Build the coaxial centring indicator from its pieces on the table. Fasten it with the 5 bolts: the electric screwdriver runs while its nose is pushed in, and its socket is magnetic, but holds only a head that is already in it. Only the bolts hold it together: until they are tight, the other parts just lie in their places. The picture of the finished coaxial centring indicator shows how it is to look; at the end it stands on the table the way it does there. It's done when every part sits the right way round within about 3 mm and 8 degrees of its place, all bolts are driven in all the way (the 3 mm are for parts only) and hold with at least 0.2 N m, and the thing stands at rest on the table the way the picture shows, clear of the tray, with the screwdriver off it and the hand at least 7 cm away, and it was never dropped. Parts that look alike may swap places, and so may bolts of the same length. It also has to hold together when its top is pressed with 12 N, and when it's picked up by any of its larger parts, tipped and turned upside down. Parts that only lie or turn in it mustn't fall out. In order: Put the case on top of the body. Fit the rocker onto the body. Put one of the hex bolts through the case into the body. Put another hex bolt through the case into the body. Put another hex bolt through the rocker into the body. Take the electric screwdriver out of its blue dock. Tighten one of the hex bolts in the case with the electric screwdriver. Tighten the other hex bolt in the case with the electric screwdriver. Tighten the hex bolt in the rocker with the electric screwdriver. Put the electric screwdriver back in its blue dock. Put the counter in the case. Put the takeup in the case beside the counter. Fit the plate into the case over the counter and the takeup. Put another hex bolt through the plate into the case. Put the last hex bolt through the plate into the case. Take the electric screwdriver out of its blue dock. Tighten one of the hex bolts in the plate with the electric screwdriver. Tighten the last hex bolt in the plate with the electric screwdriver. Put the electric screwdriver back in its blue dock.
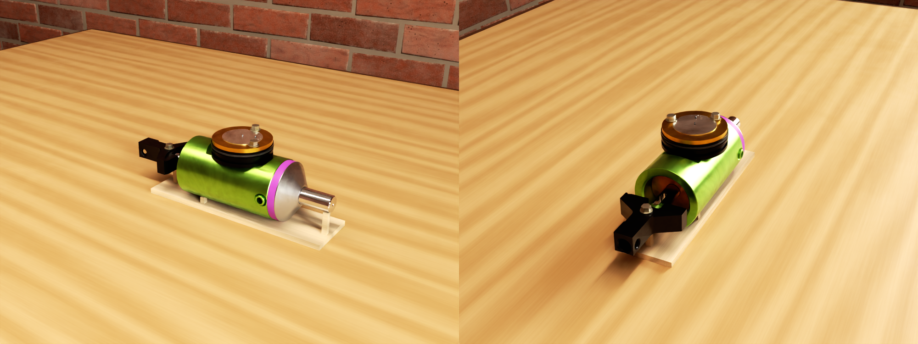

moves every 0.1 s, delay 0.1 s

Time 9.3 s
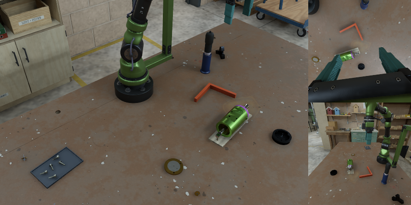C541 R575630518500600500577500564094e499589521

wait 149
R501500498500500500486
R504501493500499500500
R509504486500497500500
R514512478500496499500
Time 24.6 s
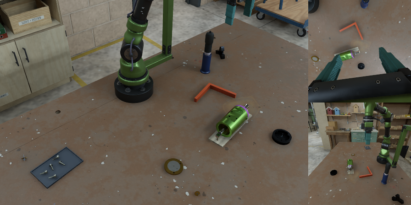C541 R577631515500600500576500566087e501589520

R518520471499495499500
R521527467499495499500
R523530465499494499500
R523533464499494499500
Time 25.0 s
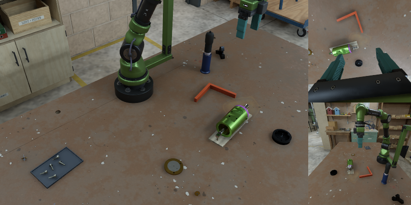C541 R586641502501600499570500571080e509593516

R522534465499494499500
R522535467499494498500
R521536468499494498500
R521536468499494499500
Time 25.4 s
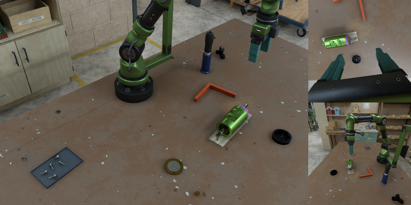C541 R595656487503600498564499577080e519598510

R521536467499495499500
R520536468499495499500
R520536468499494498500
R521537468499494498500
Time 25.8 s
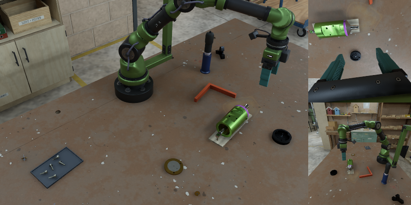C541 R604672473504600498557500582080e529608502

R521538469499495499500
R520539471499495499500
R519539471499495499500
R519539471499495499500
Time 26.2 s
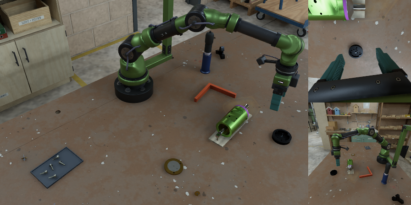C541 R612688460505600497550500586080e538623494

R518539472499496499500
R515538478499497499500
R510533485499498499500
R506523492500498499500
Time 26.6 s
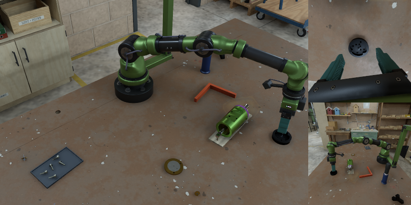C541 R618704451506600496546501589080e545643488

R503513497500499499500
R501507499
R501504500
R500503500
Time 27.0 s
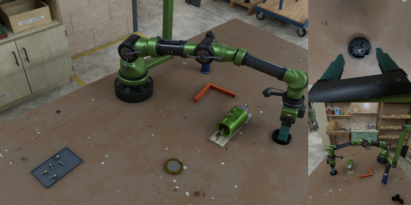C541 R619708450507600496545500589080e545646487

hold
R500500500
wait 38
R500501500
R501504500
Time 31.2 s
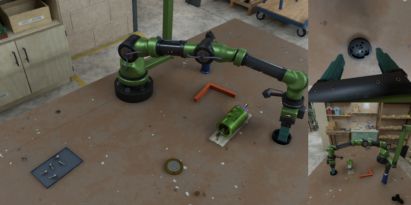C541 R619709450507600496545500589080e545646487

R501508501
R500510501
R500511501
R500510500
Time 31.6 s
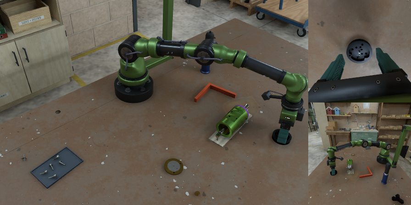C541 R619713450507600496545500589080e546647487

R500509500
R500506500
hold
hold
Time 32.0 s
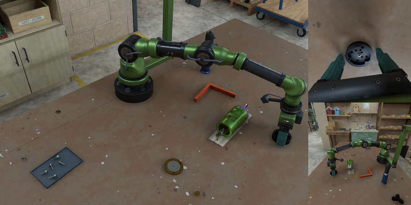C541 R619715450507600496545500589080e546648487

R500500500500500500460
R500500500500500500460
R500500500500500500460
hold
R500500500500500500460
R500500500500500500490
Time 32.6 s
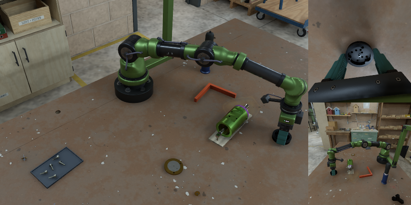C541 R619715450507600496545500589066e546648487

R500500500500500500490
R500500500500500500490
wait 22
R500495500
R500487500
R498475500500502500500
R495465500500506500500
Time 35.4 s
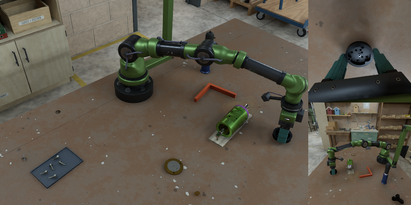C541 R618710450507600496546500589066e545646487

R489463502501515501500
R479469506501525501500
R472478509501532501500
R470484510501534501500
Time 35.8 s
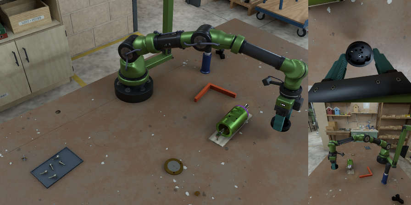C541 R611697452505600495572500569066e540628491

R470488509502535501500
R470490509501536501500
R471491509501536501500
R472493510500535501500
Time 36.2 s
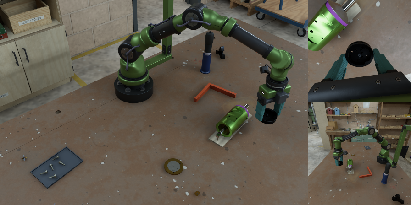C541 R598693456502600495597499524066e533614497

R472494509500535501500
R472495510500536502500
R471497510499536501500
R471499510498535501500
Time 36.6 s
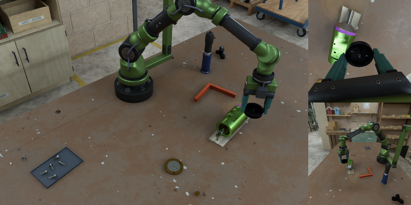C541 R586691460498600495596501472066e527606504

R472501509499534501500
R475505507499531501500
R480509505499525500500
R487511504499516500500
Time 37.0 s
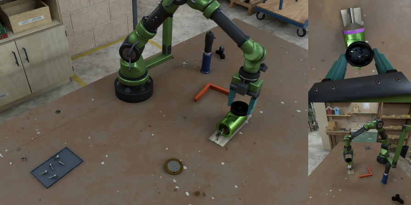C541 R575693464495600495574500433066e523601509

R494510502499507500500
R498507501500502501500
R499504500
R500502500500500500500
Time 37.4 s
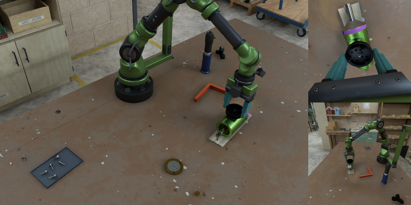C541 R574696464494600495569501428066e523602509

R500502500
hold
hold
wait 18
R501502500500500499500
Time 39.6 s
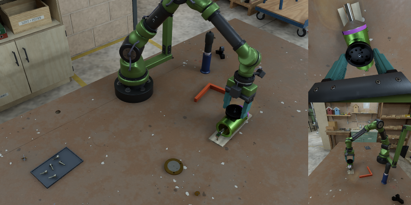C541 R574697464494600495569500428066e523602509

R501503500
R500504500500500499500
R500504500
R500504500
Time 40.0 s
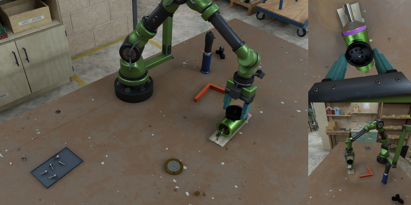C541 R574698464496600495569499428066e524602509

R500503500
R500503500
R500503500
hold
hold
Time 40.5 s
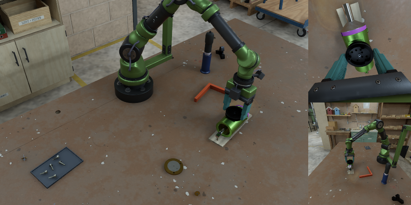C541 R574699464495600495570499428066e524602509

hold
hold
hold
hold
R500502500
R500501500500500500514
R500501500500500500510
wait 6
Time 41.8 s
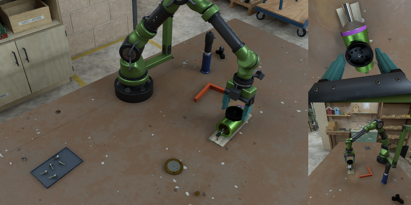C541 R574699464495600495570499428076e524602509

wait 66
R500498500
R500490500
R500482503500499500460
R501478511500493500460
R501478523501486500460
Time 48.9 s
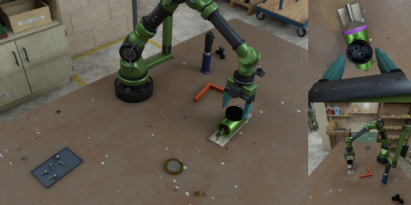C541 R574694465496600495571499429074e521600511

R502483538503477501466
R503488548503471502500
R504492552503468502500
R504494552503467501500
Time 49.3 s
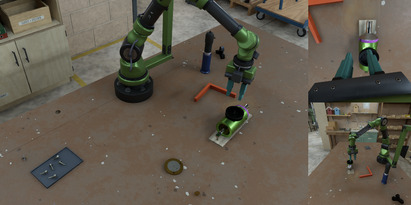C541 R575687482496600496591502458036e514595516

R505496552504467501500
R505497553504468501500
R503498553504468500500
R502500553503467500500
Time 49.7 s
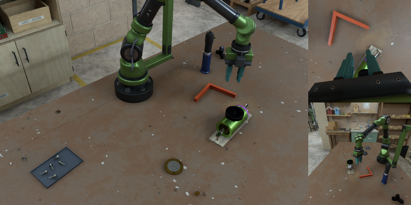C541 R577685504496600499600504506033e511593520

R503501553503467500500
R504502552504468500500
R504503552504468499500
R504504552504468499500e507504505
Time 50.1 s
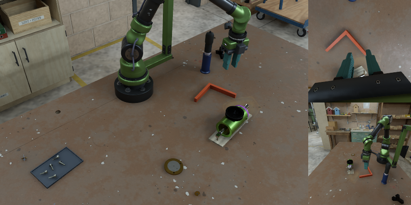C541 R578686527496600502585502552033e511593524

R503504553503468499500
R502505554503468499500e512506503
R503506555504467498500
R504507552504468498500e518511503
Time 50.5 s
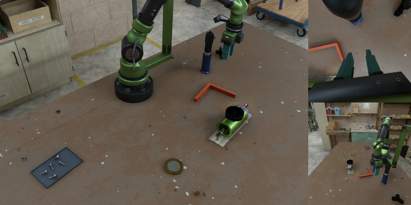C541 R580688550496600504551498586033e517596526

R503508553503468498500
R503509552503468498500e523516506
R503510553503468497500e526520506
R504512550504470497500e527523506
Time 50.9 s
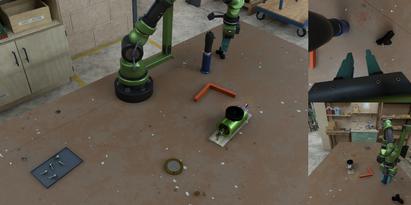C541 R581692572496600507506493600033e526603528

R503516545503474498500e525524508
R502518534502480498500e522522507
R502516519502489498500
R502512508501495499500
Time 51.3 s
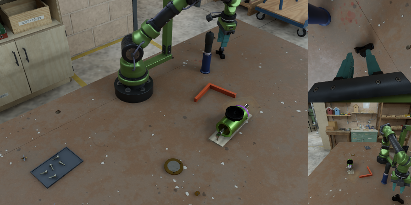C541 R582698589496600509471490595033e535612531

R501507503
R501504501e504504496
R501503499
hold
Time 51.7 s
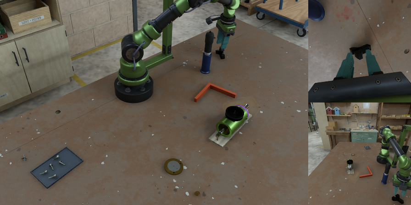C541 R583701590496600509468490594033e537614531

hold
Re502501496
hold
hold
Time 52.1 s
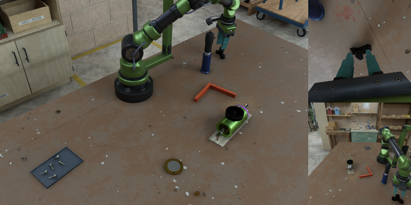C541 R583701590497600509469490594033e538615530

hold
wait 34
R500501500
R500504500
R501509499500499500500
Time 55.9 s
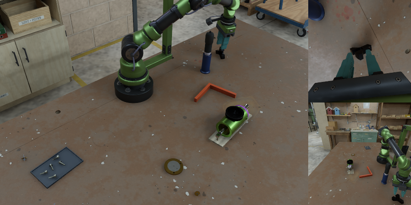C541 R583702590496600509469490594033e538615530

R501512499
R500513500
R500511501
R500509501
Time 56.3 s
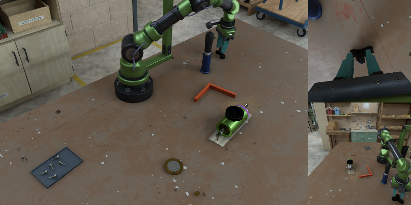C541 R583707590496600509468490594033e539617531

R500505500
R499503500
hold
R500500500501500500497
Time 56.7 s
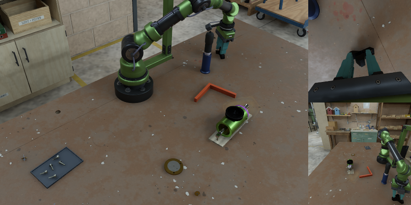C541 R583709590496600509468490594033e540618531

R501500500501500500496
R500500500500500500508
R500500500
R500499500500500500497
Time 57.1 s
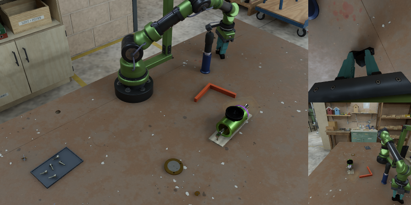C541 R583709590496599510468490594029e540618531

hold
R500500500
hold
R500500500500500500497
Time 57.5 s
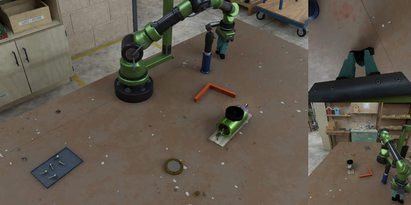C541 R583709590496599510468489594026e540618530

R500500500
R500500500500500500497
hold
hold
R500500500500500500496
R500500500500500500508
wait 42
R500494500
R499486499
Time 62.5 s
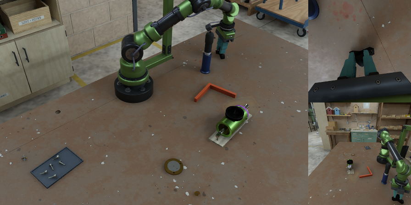C541 R583708590496599510468489594022e540617530

R498476493499502500500
R495471483498505501500
R491467471498509503500
R486467461498511504500
